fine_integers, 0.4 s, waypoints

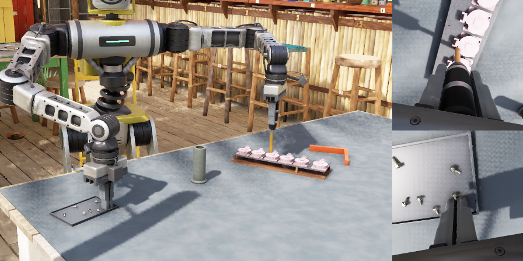R 514 -137 15, 0 0 -100, -51 86 0, 2. L 350 450 154, 0 1 -100, 70 -71 -1, 30. Base. Camera 1734 -404 589, -88 37 -29, 38 92 2
51366,-13726,1510,-8302,30267,13,167,34976,44992,15380,-29020,-11885,0,3007,0,0,0

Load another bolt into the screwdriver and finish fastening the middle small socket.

51388,-13711,1562,-8479,30274,-17,0,34973,44993,15380,-29034,-11884,-37,0,-15,0,-3
